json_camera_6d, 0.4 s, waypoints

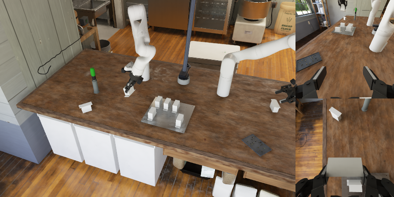R -118 -68 1610, -36 66 66, 42 -52 75, 65. L 839 -12 1576, -86 34 38, 9 -63 77, 85. Camera 1190, -3 -78 -62
{"right": {"position": [-0.118, -0.068, 1.610], "rotation": [-0.833, -0.546, 0.090, 0.418, -0.516, 0.748], "gripper": 0.065}, "left": {"position": [0.839, -0.012, 1.576], "rotation": [-0.501, -0.699, -0.509, 0.092, -0.628, 0.772], "gripper": 0.085}}

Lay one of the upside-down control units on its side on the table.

{"right": {"position": [0.027, 0.002, 1.623], "rotation": [-0.741, -0.658, -0.130, 0.385, -0.576, 0.721], "gripper": 0.056}, "left": {"position": [0.942, 0.006, 1.703], "rotation": [-0.526, -0.682, -0.508, 0.066, -0.628, 0.775], "gripper": 0.085}}
